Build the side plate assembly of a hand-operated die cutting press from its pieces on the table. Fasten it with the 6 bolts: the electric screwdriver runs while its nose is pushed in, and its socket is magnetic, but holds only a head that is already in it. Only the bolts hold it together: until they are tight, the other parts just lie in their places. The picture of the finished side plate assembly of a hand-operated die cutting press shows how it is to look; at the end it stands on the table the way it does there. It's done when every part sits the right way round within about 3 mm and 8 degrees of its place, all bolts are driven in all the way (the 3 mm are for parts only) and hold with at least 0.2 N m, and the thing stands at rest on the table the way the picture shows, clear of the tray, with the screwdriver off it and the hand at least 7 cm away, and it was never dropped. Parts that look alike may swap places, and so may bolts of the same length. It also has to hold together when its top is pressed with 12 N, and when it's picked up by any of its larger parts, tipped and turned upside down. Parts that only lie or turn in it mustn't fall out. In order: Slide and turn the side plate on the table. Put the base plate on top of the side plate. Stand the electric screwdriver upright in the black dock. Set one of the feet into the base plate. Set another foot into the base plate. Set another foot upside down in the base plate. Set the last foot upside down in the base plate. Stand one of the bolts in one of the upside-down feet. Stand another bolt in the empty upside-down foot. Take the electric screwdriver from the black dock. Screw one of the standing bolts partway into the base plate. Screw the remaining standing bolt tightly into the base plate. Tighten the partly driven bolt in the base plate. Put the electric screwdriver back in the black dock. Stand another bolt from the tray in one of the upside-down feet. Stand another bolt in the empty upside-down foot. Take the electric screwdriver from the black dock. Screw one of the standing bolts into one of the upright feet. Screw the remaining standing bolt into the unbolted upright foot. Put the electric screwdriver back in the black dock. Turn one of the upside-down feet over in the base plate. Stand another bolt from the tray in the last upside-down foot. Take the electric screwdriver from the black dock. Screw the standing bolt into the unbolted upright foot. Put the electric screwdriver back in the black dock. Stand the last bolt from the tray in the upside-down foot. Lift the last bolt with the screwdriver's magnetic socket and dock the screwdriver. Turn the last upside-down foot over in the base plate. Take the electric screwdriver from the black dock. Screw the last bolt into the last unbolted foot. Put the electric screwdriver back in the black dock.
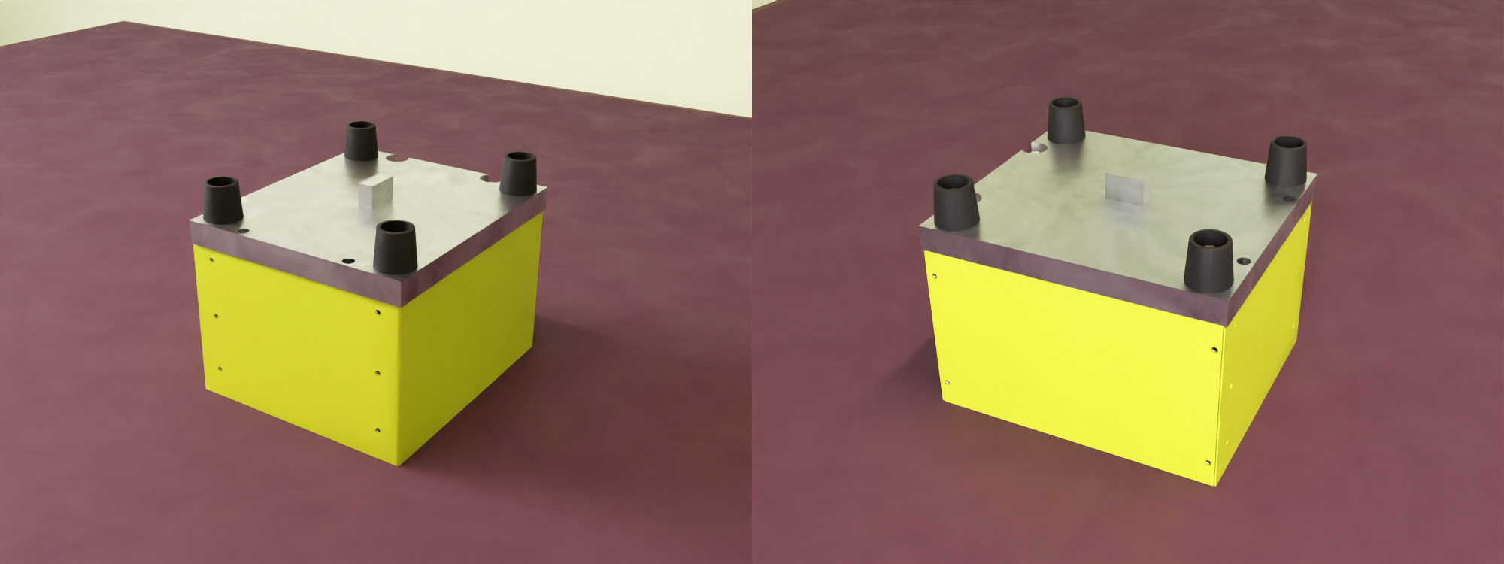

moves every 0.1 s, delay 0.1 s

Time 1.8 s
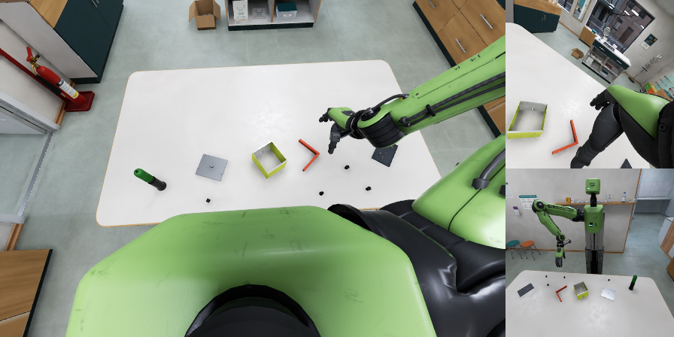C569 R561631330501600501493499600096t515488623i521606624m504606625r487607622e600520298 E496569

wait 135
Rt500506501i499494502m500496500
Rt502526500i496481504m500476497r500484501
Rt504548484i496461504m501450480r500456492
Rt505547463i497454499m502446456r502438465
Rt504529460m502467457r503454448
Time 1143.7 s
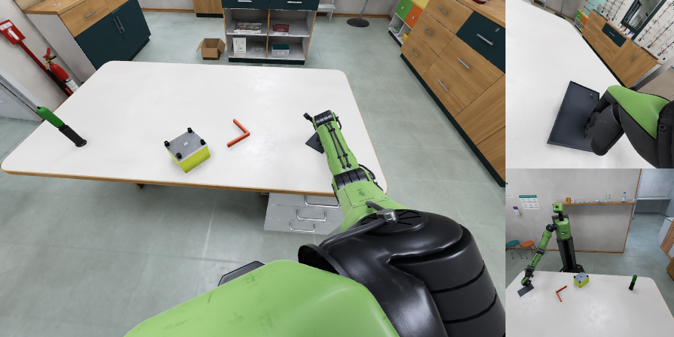C556 R583667397495600501584504555000t521544581i517548625m507543574r490540566e567611308 E478556

R502499495499500499500
R502499495499500499500
R502500494
R501501494500500499500
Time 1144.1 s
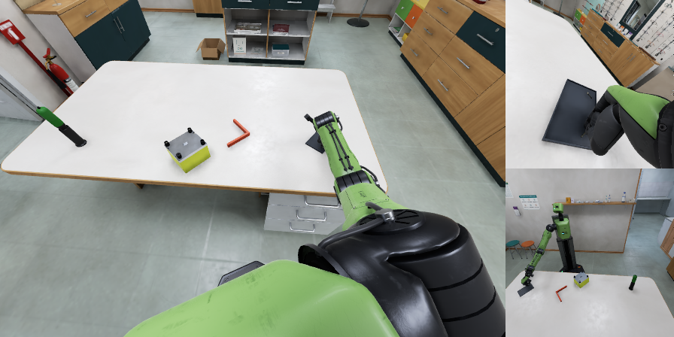C556 R584667395496600500584503554000t521544581i517548625m507543574r490540566e569612306 E478556

R500500495
R500498496
R500495498500501499500
R501493499
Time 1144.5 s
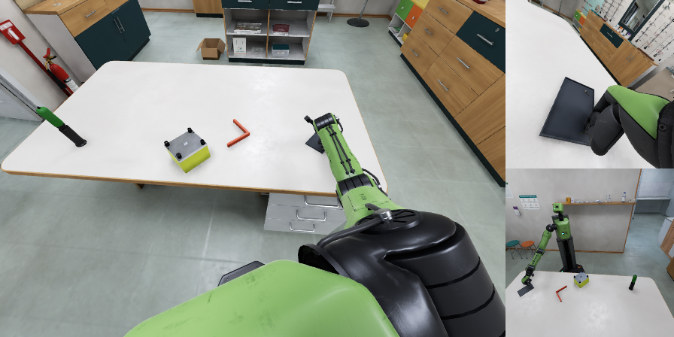C556 R584667393497600500584502554000t521544581i517548625m507543574r490540566e570613304 E478556

R501489498500501499500
R502486495500501498500
R503485493500501497500
R504485493500501497500
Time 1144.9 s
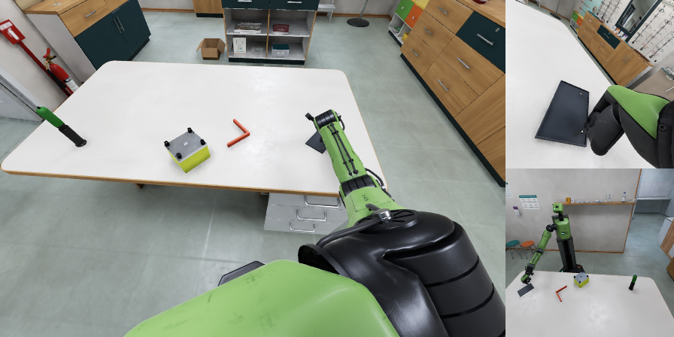C556 R585662391500600501585500553000t521544581i517548625m507543574r490540566e572613303 E478556

R503487495
R501491496499500498500
hold
R500498499
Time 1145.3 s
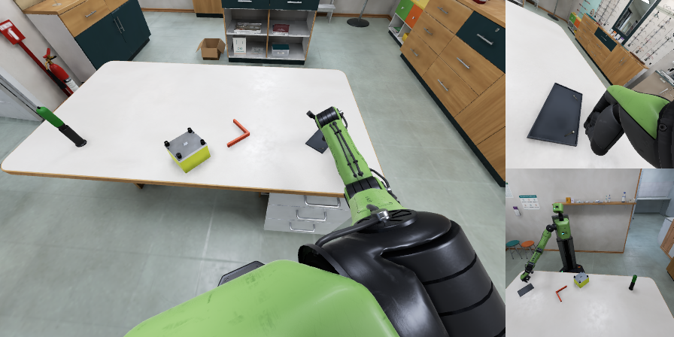C556 R586657389503600500585497552000t521544581i517548625m507543574r490540566e575612301 E478556

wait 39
Rt500500503i500503501
Rt499497520i498519504
Rt496478539i497539503
Rt495455538i499548498
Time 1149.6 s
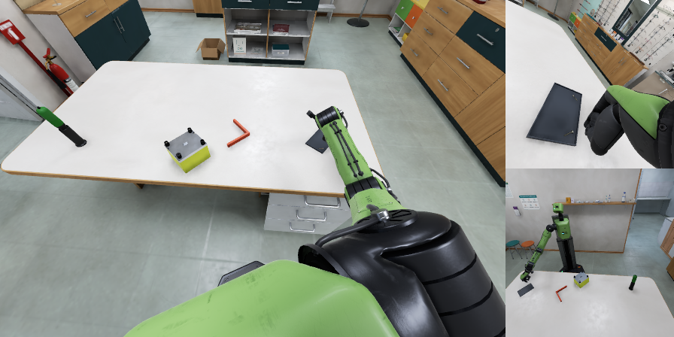C556 R587657389503600500585497552000t521544587i517554626m507543574r490540566e575612301 E478556

Rt496452522i500536496
Rt498465504i501523495
Rt499483498i500511497
hold
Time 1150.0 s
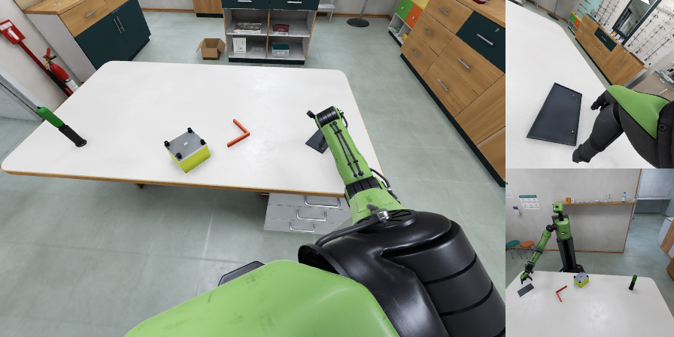C556 R587657389503600500585497552063t516495625i515601625m507543574r490540566e575612301 E478556

hold
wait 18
Rt500501500i500499500
R498499502501499500500t500509502i500491502
R495498505502497500500t500514501i500488501
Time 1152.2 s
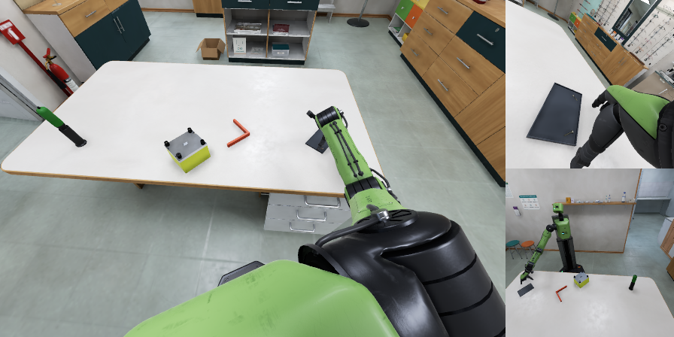C556 R586657389503600500585497552070t515489623i515604624m507543574r490540566e575612301 E478556

R490496509503493500500t500514499i500485496
R485493514504489499500t500511495i500488492
R482490518506486499500t500510488i501486483
R480488520507484498500t500511484i501489486
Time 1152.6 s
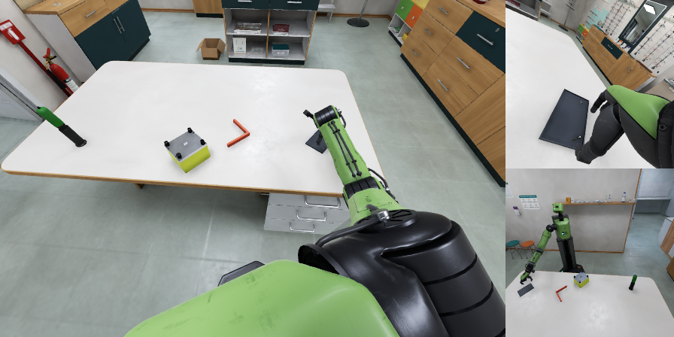C556 R582654394503600506578494562043t515506621i515585619m507543574r490540566e574613302 E478556

R479486519508484498500t501510487i501490492
R478485518508484497500t501512493i501490498
R478485518508484497500t501510498i501488500
R478485518509484497500t501511499i501488500
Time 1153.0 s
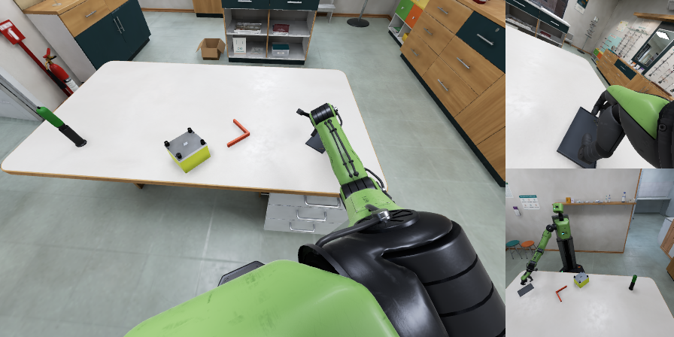C556 R573648403504598517560484578021t517521607i517570608m507543574r490540566e572613302 E478556

R478484516509485496500t501507500i501495500
R478483514509485496500t501505500i501495500
R478482514510486496500t500505500
R479483513510487496500t500501500i500499500
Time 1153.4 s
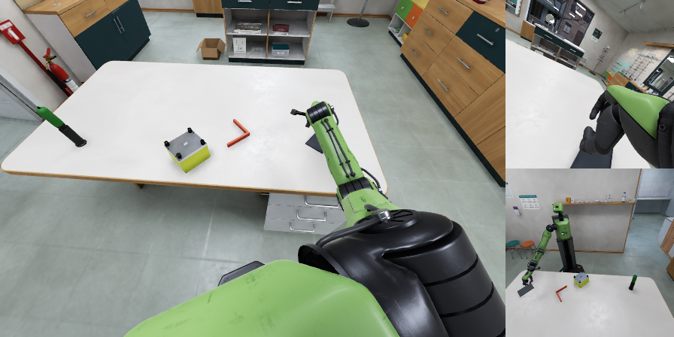C556 R564641410505595531540470586007t518530607i518561608m507543574r490540566e570614302 E478556

R483485510508490497500t500501498i501494497m500500498r500500499
R488489507505493498500t501508495i502488494m500500497r500500497
R493493504503496499500t501513493i502485492m500500497
Rt501511496i501492496m500500497r500500497
